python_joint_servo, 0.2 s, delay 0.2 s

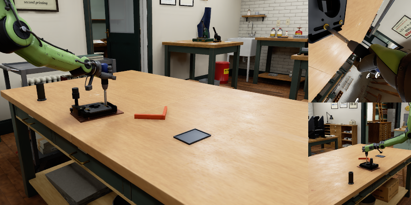R joints -2 17 71 8 -76, 547 -348 176, 75 -65 -15, 62 76 -18, 0, tips 35 62 104, 20 35 72, 5 33 72, -9 29 68. Torso joints 908. Base. Camera -475 -916 389, 89 34 -29, 36 -93 -1
arm.servo_j([-0.035, 0.289, 1.231, 0.138, -1.326])
arm.gripper.move(0.000)
arm.move_thumb(0.035, 0.062, 0.104)
arm.move_index(0.020, 0.035, 0.072)
arm.move_middle(0.005, 0.033, 0.072)
arm.move_ring(-0.009, 0.029, 0.068)
torso.move(0.908)
base.move(0.000, 0.000, 0.000)

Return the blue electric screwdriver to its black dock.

arm.servo_j([-0.038, 0.288, 1.228, 0.135, -1.326])
arm.move_thumb(0.034, 0.064, 0.102)
arm.move_index(0.020, 0.044, 0.057)
arm.move_middle(0.006, 0.043, 0.057)
arm.move_ring(-0.009, 0.040, 0.051)
